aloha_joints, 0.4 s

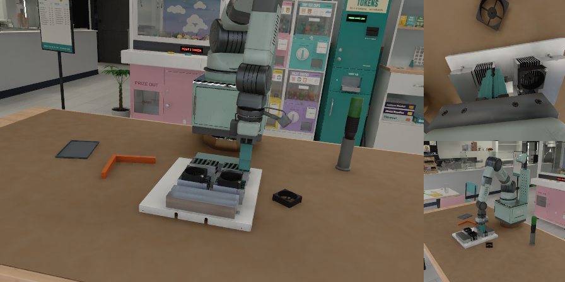R joints -28 46 -12 121 32 15 77, 376 94 81, 0 0 -100, 100 2 0, 6. Camera 1210 152 428, -93 -17 -33, -20 98 7
[-0.488, 0.802, -0.201, 2.120, 0.559, 0.269, 1.353, 0.07]

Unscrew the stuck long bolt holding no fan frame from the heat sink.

[-0.483, 0.804, -0.195, 2.120, 0.550, 0.265, 1.336, 0.00]
